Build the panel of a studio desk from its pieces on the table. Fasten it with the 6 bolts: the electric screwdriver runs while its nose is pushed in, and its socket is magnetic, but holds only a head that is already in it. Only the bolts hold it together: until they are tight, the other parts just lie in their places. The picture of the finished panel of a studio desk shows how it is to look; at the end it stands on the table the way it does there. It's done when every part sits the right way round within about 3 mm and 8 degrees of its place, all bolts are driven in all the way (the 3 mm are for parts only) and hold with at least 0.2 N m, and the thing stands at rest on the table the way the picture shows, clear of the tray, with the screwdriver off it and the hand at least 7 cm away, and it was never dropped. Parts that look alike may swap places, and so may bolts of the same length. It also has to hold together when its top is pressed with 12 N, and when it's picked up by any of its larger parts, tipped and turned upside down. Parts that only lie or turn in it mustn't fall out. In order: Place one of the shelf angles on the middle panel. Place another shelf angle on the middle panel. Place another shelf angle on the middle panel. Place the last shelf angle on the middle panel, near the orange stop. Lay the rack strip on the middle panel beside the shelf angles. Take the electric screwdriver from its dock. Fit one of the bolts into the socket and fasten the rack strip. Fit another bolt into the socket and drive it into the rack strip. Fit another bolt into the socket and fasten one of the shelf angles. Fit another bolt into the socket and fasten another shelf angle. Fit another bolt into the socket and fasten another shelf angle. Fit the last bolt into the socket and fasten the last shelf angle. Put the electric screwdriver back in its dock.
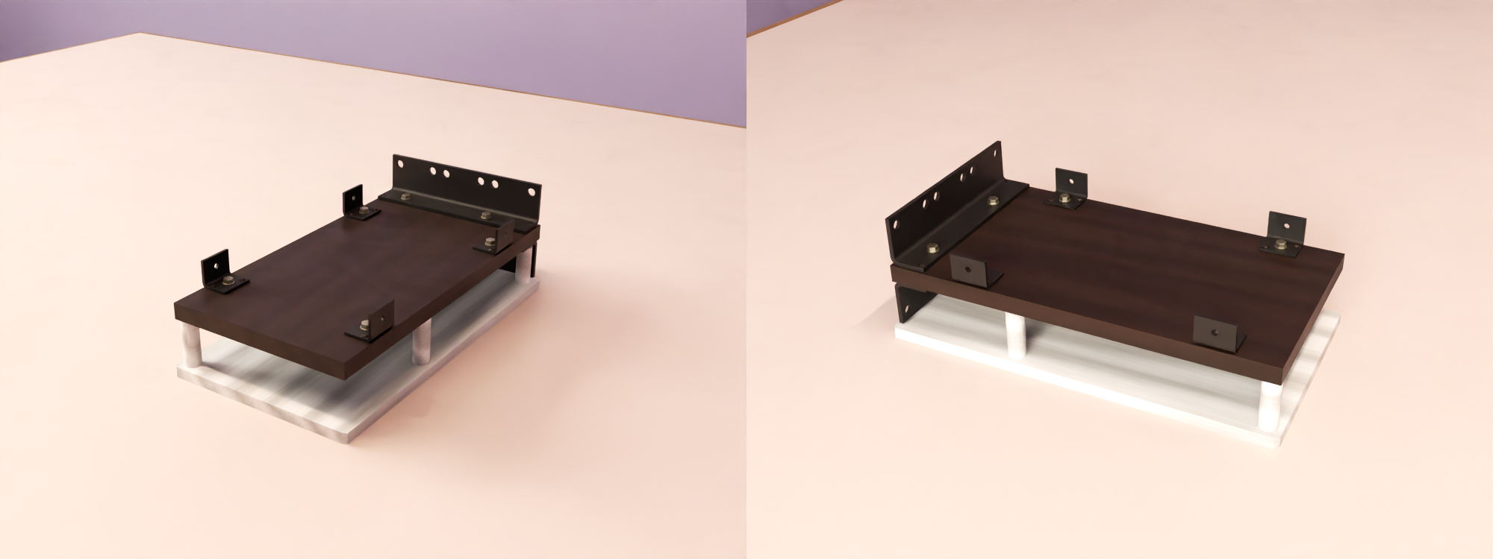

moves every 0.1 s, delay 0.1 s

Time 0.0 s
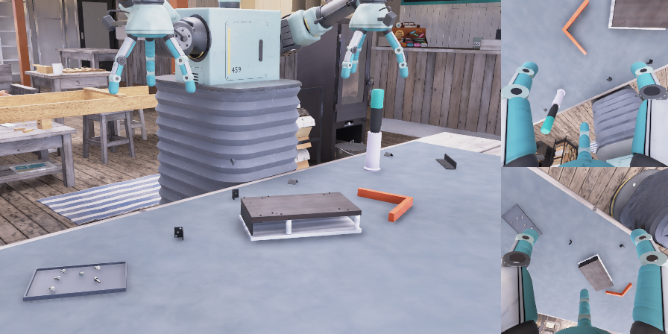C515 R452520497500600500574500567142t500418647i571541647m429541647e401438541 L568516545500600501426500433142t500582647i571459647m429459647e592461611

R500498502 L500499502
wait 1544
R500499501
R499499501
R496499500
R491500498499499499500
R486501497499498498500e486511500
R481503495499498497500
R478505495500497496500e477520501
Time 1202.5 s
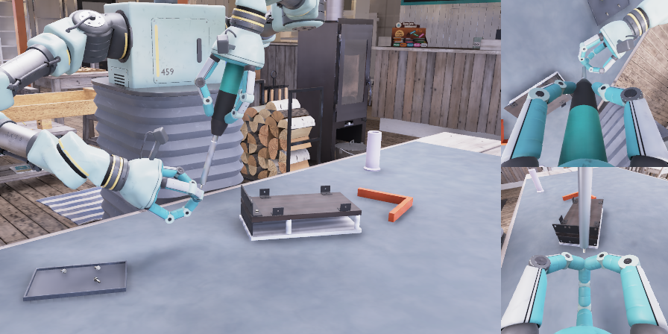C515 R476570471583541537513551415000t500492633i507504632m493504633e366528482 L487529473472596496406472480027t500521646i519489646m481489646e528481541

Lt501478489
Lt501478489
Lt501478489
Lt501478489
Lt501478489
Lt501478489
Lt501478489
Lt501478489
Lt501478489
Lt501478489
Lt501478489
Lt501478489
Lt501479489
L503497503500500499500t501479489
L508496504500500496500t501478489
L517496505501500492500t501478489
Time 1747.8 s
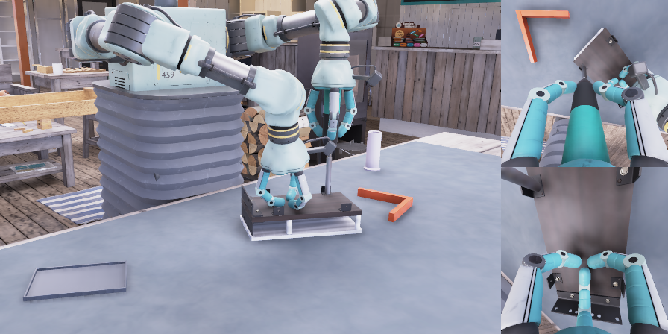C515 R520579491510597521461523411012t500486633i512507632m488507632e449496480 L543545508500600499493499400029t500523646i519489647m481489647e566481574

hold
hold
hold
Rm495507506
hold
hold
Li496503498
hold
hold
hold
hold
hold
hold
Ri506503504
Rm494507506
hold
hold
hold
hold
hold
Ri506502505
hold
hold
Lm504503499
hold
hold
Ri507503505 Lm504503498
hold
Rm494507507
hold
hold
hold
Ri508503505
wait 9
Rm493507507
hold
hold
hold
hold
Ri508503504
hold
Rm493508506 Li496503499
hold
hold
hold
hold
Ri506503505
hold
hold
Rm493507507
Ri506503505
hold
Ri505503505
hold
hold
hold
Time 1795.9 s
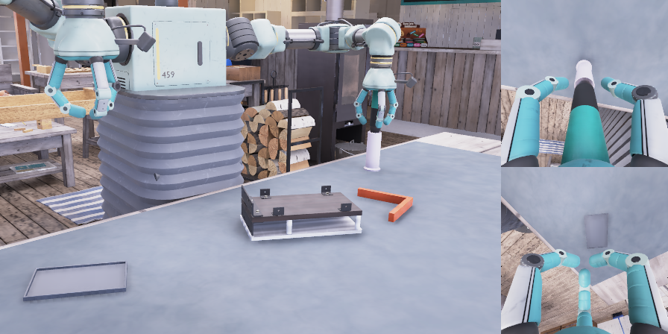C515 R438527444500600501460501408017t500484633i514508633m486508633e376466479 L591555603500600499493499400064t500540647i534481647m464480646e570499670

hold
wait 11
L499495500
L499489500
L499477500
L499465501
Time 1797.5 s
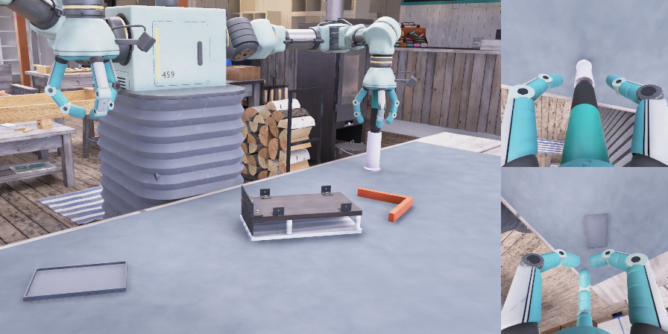C515 R438527444500600501460501408017t500484633i514508633m486508633e376466479 L591554602500600499493499400075t500545647i539478647m460477647e570499670

L499456501
L499451501
L499451500
L499453500
L499461501
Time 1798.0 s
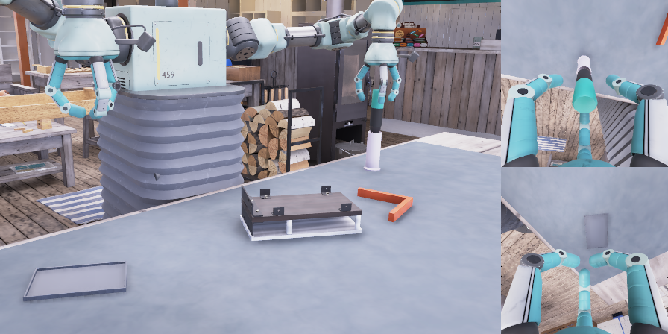C515 R438527444500600501460501408017t500484633i514508633m486508633e376466479 L591536603500600499493499400075t500545647i539478647m460477647e571495668

L499471501
L499483501
L499491501
hold
hold
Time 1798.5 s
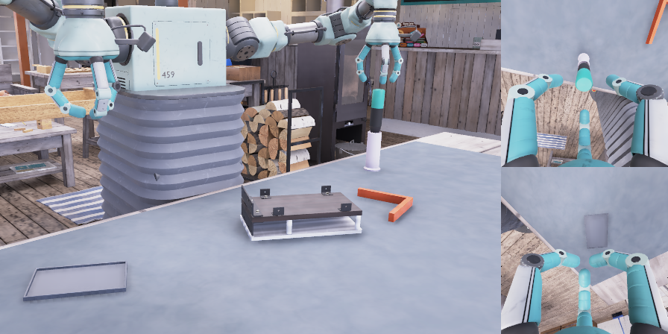C515 R438527444500600501460501408017t500484633i514508633m486508633e376466479 L591525602500600499493499400075t500545647i539478647m460477647e572491666

hold
hold
hold
hold
hold
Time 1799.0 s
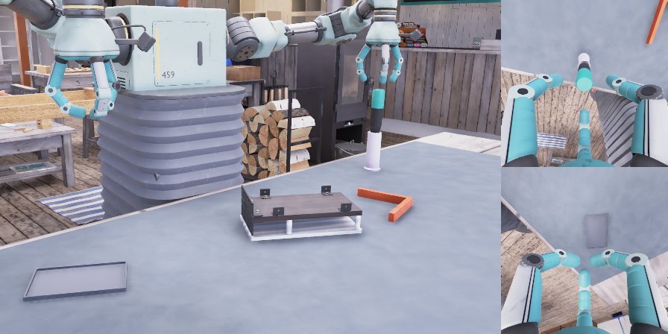C515 R438527444500600501460501408017t500484633i514508633m486508633e376466479 L591524603500600499493499400075t500545647i539478647m460477647e572491666

hold
hold
hold
hold
hold
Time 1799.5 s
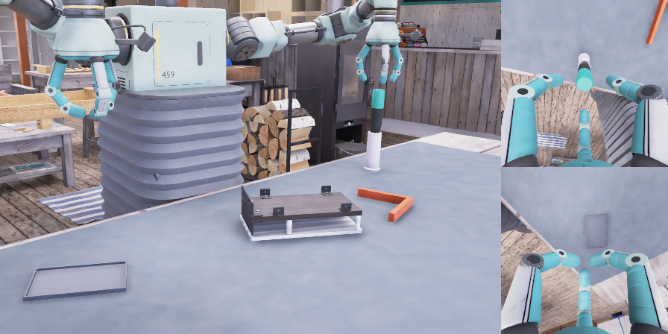C515 R438527444500600501460501408017t500484633i514508633m486508633e376466479 L591524603500600499493499400075t500545647i539478647m460477647e572491666

done
